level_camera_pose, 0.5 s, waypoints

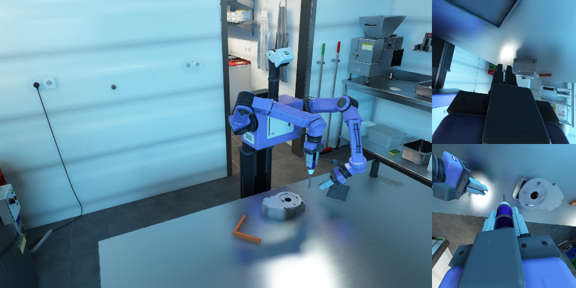R 434 727 1261, 0 100 0, -76 0 -65, 35. L 510 886 1289, -74 67 11, -17 -2 -99, 9. Base. Camera 964, -2 43 90, 100 5 0
R609682565500600500424500435035 L627721572426567511483498401009 B500500500

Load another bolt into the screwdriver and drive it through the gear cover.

R581681560500600500424500435025 L638722578471586542416498445009
